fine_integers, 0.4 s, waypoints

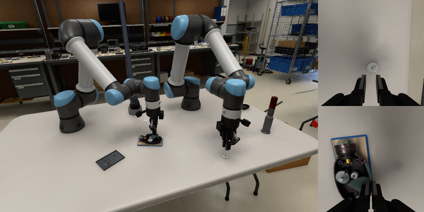R 363 46 55, -1 1 -100, -89 46 1, 3. L 615 319 76, 0 0 -100, 100 -8 0, 18. Camera 1144 -149 581, -87 25 -43, 30 95 -4
36271,4642,5480,16266,-26870,-185,288,61521,31936,7598,-23094,-21297,-55,1802

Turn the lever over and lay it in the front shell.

36269,4641,5208,16268,-26870,-177,0,61522,31939,7600,-23097,-21294,-54,1800
